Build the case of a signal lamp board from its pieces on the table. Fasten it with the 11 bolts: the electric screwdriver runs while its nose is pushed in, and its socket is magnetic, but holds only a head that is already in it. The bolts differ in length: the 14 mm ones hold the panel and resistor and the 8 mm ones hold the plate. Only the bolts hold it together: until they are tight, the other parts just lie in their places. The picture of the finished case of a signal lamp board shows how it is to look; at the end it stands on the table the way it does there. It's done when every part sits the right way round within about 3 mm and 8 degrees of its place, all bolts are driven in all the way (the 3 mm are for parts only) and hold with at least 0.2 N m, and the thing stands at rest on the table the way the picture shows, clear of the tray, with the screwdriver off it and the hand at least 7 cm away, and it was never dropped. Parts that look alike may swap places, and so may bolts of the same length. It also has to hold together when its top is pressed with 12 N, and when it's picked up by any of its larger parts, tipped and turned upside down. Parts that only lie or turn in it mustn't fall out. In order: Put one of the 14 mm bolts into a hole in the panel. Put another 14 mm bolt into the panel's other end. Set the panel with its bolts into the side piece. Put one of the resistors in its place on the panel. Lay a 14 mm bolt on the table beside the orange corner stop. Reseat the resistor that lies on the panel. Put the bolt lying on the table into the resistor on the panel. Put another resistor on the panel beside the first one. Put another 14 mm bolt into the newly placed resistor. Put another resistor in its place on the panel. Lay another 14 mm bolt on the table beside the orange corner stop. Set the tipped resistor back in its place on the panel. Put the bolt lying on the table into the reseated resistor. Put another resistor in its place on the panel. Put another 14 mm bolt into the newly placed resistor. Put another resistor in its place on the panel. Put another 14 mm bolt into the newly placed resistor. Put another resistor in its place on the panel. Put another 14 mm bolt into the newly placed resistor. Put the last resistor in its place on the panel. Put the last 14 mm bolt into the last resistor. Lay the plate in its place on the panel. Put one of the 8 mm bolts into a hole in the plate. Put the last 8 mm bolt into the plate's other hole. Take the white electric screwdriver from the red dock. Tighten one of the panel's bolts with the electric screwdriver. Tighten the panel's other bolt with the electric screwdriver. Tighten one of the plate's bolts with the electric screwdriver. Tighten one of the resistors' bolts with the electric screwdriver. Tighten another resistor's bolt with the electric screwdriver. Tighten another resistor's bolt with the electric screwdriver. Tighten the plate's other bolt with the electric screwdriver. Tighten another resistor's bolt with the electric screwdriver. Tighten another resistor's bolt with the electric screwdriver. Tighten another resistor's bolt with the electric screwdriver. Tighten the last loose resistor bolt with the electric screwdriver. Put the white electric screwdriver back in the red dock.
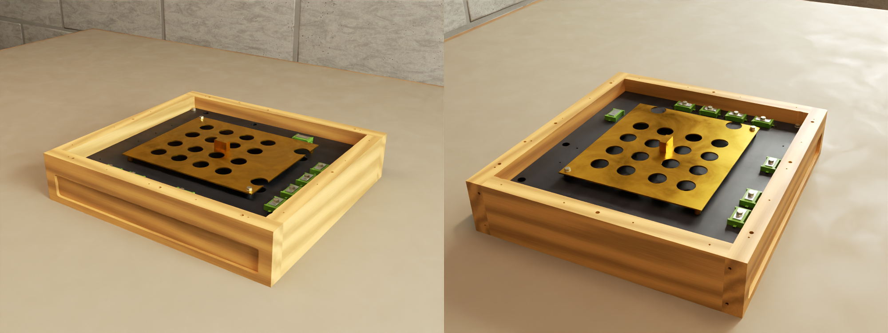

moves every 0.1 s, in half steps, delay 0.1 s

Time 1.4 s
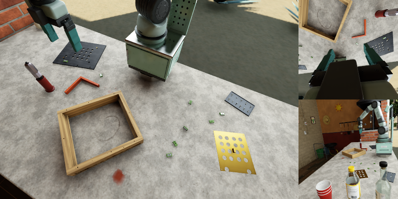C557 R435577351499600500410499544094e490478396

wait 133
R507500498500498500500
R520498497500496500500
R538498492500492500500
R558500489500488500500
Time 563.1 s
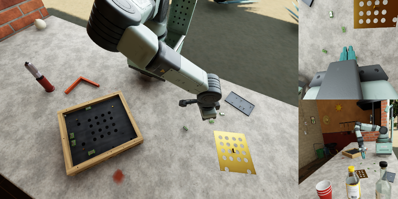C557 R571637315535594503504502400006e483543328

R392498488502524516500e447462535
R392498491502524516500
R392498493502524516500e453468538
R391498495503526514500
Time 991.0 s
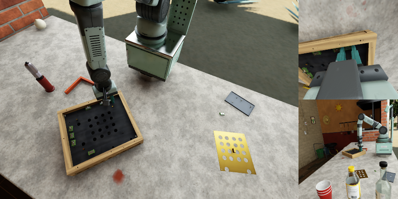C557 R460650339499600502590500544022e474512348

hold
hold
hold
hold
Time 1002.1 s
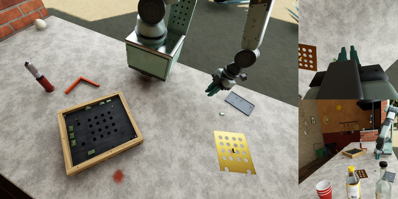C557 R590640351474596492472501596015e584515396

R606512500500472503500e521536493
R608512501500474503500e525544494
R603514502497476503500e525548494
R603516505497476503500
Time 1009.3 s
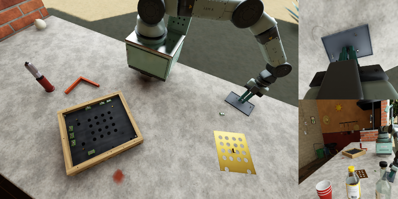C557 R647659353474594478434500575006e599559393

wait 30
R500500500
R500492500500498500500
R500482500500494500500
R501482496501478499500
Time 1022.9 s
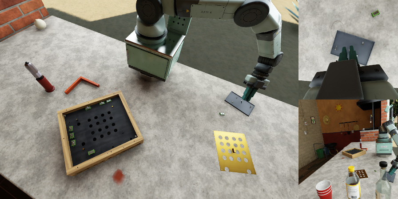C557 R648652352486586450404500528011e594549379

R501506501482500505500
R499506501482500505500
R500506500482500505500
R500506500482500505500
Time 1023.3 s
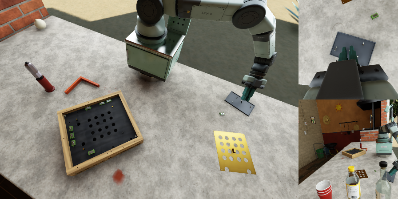C557 R648653352483578439404500528011e596553385

R499508501483500506500
R501506501483500506500
R501506501482500505500
R500504503486500503500
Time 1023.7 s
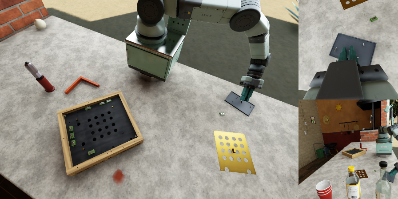C557 R648655352480568430404500528011e599560391

R500504500490500504500
R500506500493500502500
R499506501496500501500e500514497
R500504500
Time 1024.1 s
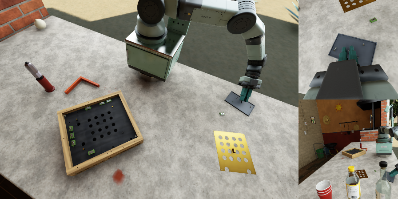C557 R648656352478563425404500528011e600565395

R501506499
R500506500
R500504500
R500504500
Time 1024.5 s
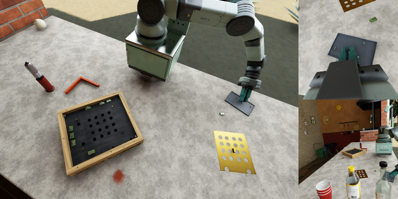C557 R648657352478562425404500528011e600567394

R500504500
R500504500
R500504500
R500500500
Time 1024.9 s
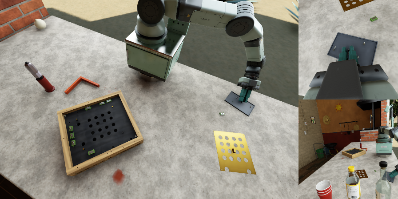C557 R648658352478562425404500528011e600567394

hold
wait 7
R500500500500500500489
hold
hold
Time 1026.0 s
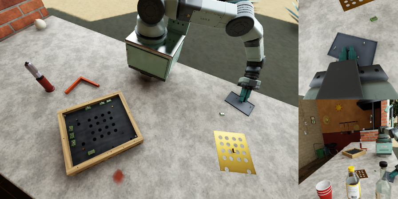C557 R648658352478562425404500528006e600567394

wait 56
R500492500
R499478499
R486462495503500503500
R466450489504500507500
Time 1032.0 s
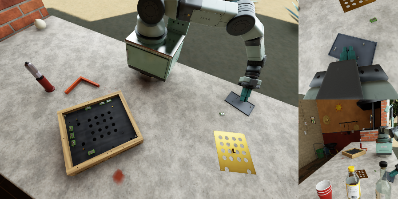C557 R648656352478562425404500528006e600565394

R442450480510502513500
R419456475516504518500
R406468473519504518500
R398474473522502518500
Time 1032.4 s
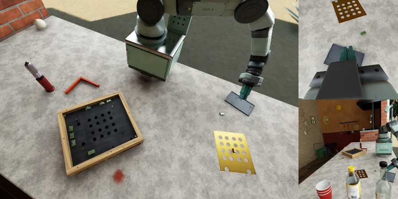C557 R636646348472565430405490528006e596548387

R392478474523502519500
R391482478522502518500e451442441
R394484481523502517500
R398486482526500514500
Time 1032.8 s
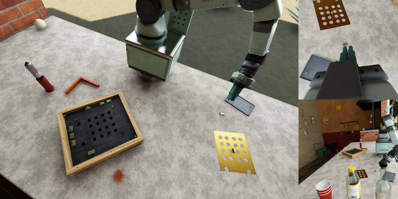C557 R613641343463571441407473526006e587533375

R396488483527500512500
R397488486527500512500
R395490488526498511500
R392492488526498508500
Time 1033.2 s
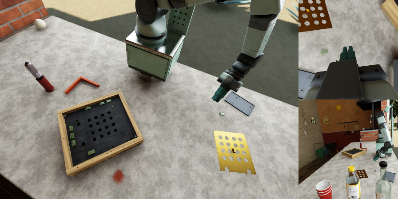C557 R590638339456578455410460519006e574522365

R394492489527498507500
R395494493528496505500e424466457
R398496496527496501500
R397496495527496501500
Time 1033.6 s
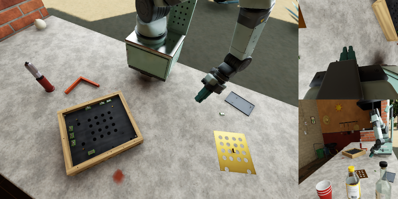C557 R566636337453583470412453507006e559513356

R394494495527494498500
R397496498527494495500
R395498499525494494500
R394500500524492493500
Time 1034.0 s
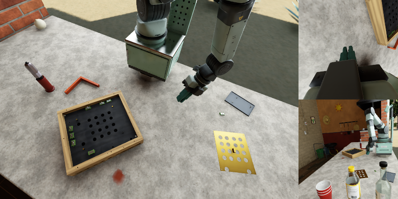C557 R544635336456588486411454494006e541507350

R395500502522492491500
R398502502521492490500e404486490
R394502503520492488500
R398504505517492486500
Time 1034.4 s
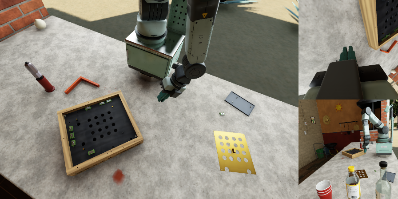C557 R520635336463593499409463481006e520503347

R397504503515490484500
R400504503514488483500
R400506503511488483500
R398508502508488483500
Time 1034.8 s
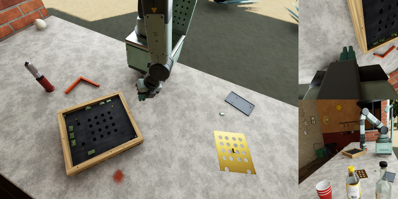C557 R498636337474596508407477470006e499501349

R400510503508488483500
R400512503505488483500
R408514503503490483500e389524546
R419518503500490486500
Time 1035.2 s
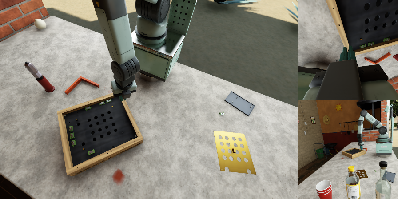C557 R475638338486598511408491461006e474503356

R439518502498492490500
R465516499500496494500
R480512500500498497500
R490506502
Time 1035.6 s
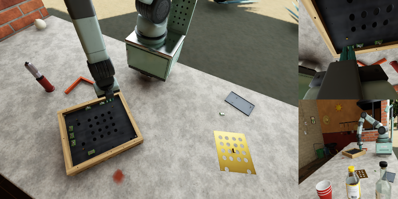C557 R462642338494599511410499456006e459509363

hold
hold
hold
hold
R500500500501500499500
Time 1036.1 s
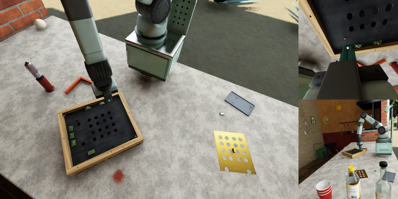C557 R461643338494599511410499456006e458509363

hold
hold
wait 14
R499504501
R499508501
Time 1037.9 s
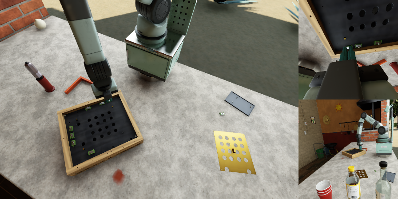C557 R461643338495599511410500456006e457510363

R499510501
R499508501
R499508501
R499508501
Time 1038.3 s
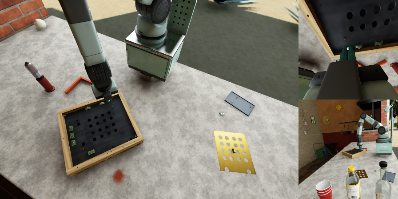C557 R460645339495599511410500456006e457511362

R500508500
R500506500
R500504500
R500504500
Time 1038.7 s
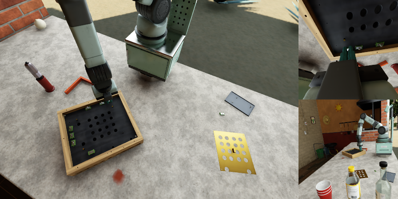C557 R460646339495599511410500456006e457512361

hold
hold
R499502501
R497502503
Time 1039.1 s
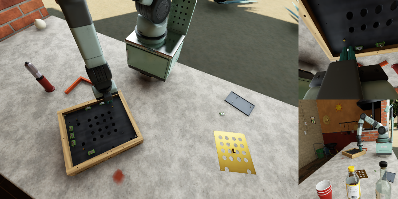C557 R460647339495599511410500456006e457512361

hold
R500500503501500501500
R500500500509500506500
R501502499514500508500
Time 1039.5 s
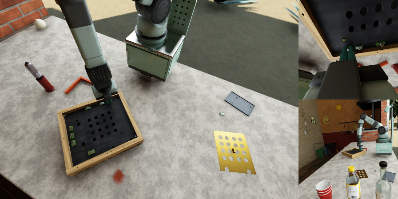C557 R460647340494599512410500456006e457513360

R501502499516500507500
R501502499516500507500
R500502497516500507500
R501502499517500508500
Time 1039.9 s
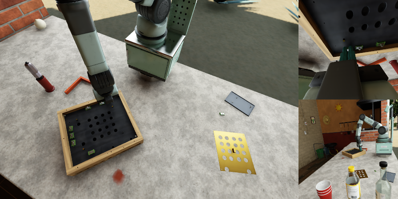C557 R460648339489597523410500456006e459515356

R501504499520500511500
R501504499520500511500
R501502499513500507500
hold
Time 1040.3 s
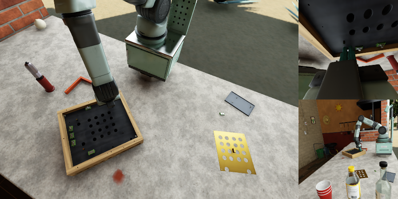C557 R460648339482592536410500456006e462520349

hold
hold
hold
hold
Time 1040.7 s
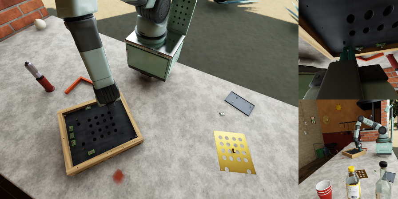C557 R460648339481591538410500456006e463521348

hold
hold
R500502500
R500504500
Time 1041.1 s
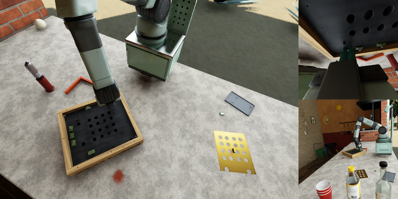C557 R460648339481591538410500456006e463521348

hold
hold
hold
hold
hold
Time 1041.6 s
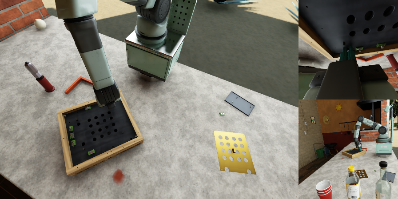C557 R460649339481591538410500456006e463521348

hold
hold
hold
hold
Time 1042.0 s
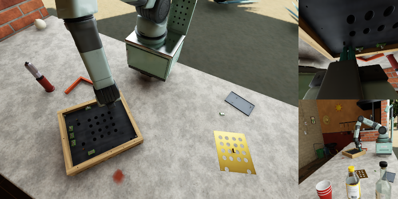C557 R460649339481591538410500456006e463521348

hold
hold
hold
hold
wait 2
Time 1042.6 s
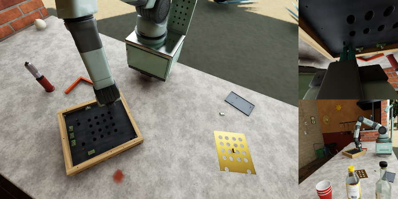C557 R460649339481591538410500456006e463521348

hold
hold
hold
hold
